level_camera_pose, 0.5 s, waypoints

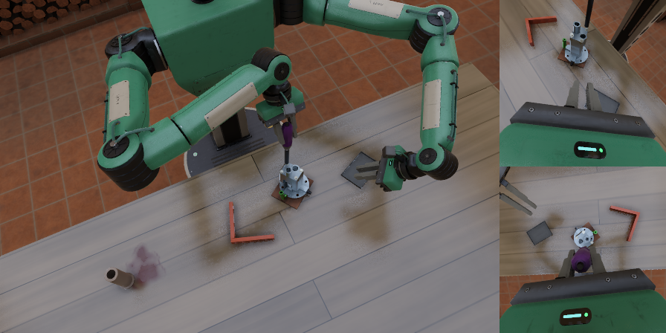R 26 793 497, 16 94 -30, -88 0 -47, 28. L 226 904 434, -67 70 25, 35 0 94, 15. Camera 1062, -8 88 46, 100 9 0
R506698374516594470412500453028 L556726359433570525535500594015

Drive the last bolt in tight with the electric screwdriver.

R510696367523587457412499453000
